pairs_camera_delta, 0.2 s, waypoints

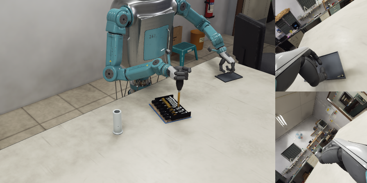R 260 -80 1389, 95 9 -31, -32 44 -84, 0, tips 36 63 103, 19 34 72, 5 33 71. L 558 -113 1880, -8 94 34, -80 -26 54, 3, tips 18 -34 106, 18 -60 108, 7 -43 74. Base. Camera 823, 0 -88 -48

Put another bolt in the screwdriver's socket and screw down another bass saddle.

R: position x=+1 y=+0 z=+3 rotation rx=+0.1 ry=-0.2 rz=+0.3 thumb thumb_x=-2 thumb_y=+3 thumb_z=-1 index index_x=+2 index_y=+10 index_z=-16 middle middle_x=+1 middle_y=+10 middle_z=-15 | L: position x=+0 y=+0 z=+0 grip=-1 thumb thumb_x=+0 thumb_y=+0 thumb_z=+0 index index_x=+0 index_y=+0 index_z=+0 middle middle_x=+0 middle_y=+0 middle_z=+0
